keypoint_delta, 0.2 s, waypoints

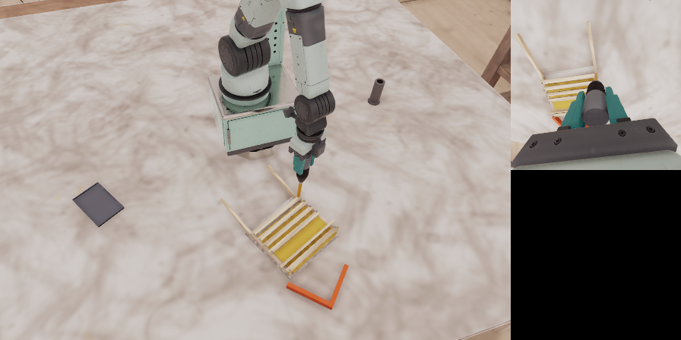R 137 818 670, -1 100 0, 71 1 70, 36. Camera 1010, 0 78 62, 100 0 0

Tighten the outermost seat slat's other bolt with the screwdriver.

R498498498527501528476500478
